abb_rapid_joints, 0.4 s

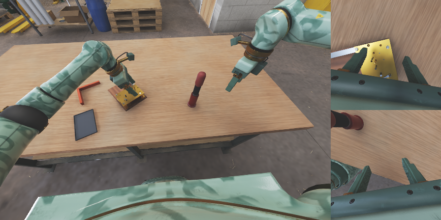R joints 119 62 -108 108 -115 103 -25, 487 -322 183, 1 0 -100, 61 -79 0, 70. L joints 71 29 -56 84 104 -103 -2, 588 120 97, 9 -36 -93, -98 -20 -2, 80. Torso joints 249. Base. Camera 174 -6 510, 54 -5 -84, -9 -100 0
T_ROB_R: MoveAbsJ [118.9,61.6,-107.5,107.6,-115.2,102.9,-24.9], vmax, fine, tool0;
T_ROB_R: g_MoveTo 70.0;
T_ROB_L: MoveAbsJ [71.0,28.9,-55.7,84.2,104.0,-102.7,-2.0], vmax, fine, tool0;
T_ROB_L: g_MoveTo 79.9;
Set_torso [249.3];
Set_base [0.0,0.0,0.0];

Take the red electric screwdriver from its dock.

T_ROB_L: MoveAbsJ [80.9,25.8,-64.9,78.3,110.6,-117.8,7.9], vmax, fine, tool0;
